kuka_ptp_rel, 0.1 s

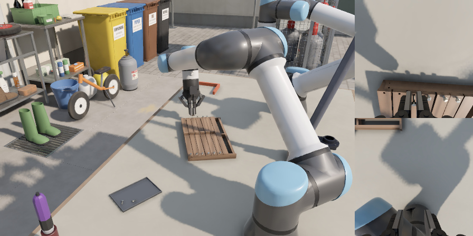R joints -18 -56 131 75 90 -45, 219 -331 1023, -1 0 -100, 45 -89 0, 30. L joints 44 48 62 93 94 166, 495 -154 819, -15 25 -96, -85 -52 0, 6. Camera 72 1046 1454, 34 -82 -47, -93 -38 -2

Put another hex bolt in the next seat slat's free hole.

L: PTP_REL {A1 0.00, A2 0.11, A3 0.12, A4 0.22, A5 0.00, A6 0.00}
L: GRIP(5.2)
